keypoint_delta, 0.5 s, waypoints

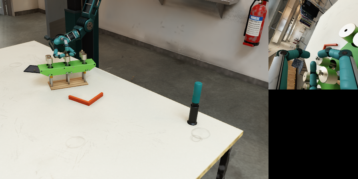R -331 616 1568, 48 17 -86, -8 99 15, 27, tips 0 -19 136, 20 11 137, -20 12 137. Base. Camera 1572, 2 46 89, 100 -5 0

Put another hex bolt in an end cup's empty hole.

R500498500500504501500495500t500500500i497498500m503498499 B500500500
